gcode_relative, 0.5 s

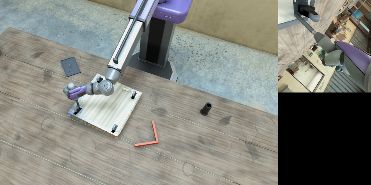R 827 -242 186, -28 -96 -6, 95 -27 -19, 0, tips 36 66 101, 19 32 74, 6 29 74, -9 26 69, -20 27 70. Base. Camera 1275 284 1107, -51 -14 -85, -35 94 5

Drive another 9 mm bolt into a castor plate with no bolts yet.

G91 G1 X1.1 Y-0.3 Z-1.8 A0.0 B0.0 C0.0 S0.2
M100 (thumb) -0.3 -0.7 1.1
